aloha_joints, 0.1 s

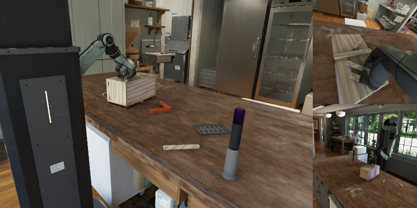R joints 83 8 118 -7 -90 41, 156 -523 162, 31 -9 -95, -49 -87 -8, 3, tips 23 39 129, 24 68 131, 8 54 79, -13 50 71. Torso joints 654. Base. Camera -886 163 425, 70 -63 -32, -66 -75 2
[1.448, 0.140, 2.066, -0.115, -1.577, 0.715, 0.03, 0.023, 0.039, 0.129, 0.024, 0.068, 0.131, 0.008, 0.054, 0.079, -0.013, 0.050, 0.071, 0.654, 0.000, 0.000, 0.000]

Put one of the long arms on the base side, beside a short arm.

[1.448, 0.140, 2.065, -0.115, -1.577, 0.715, 0.03, 0.023, 0.038, 0.129, 0.024, 0.069, 0.131, 0.008, 0.054, 0.079, -0.013, 0.050, 0.071, 0.654, 0.000, 0.000, 0.000]
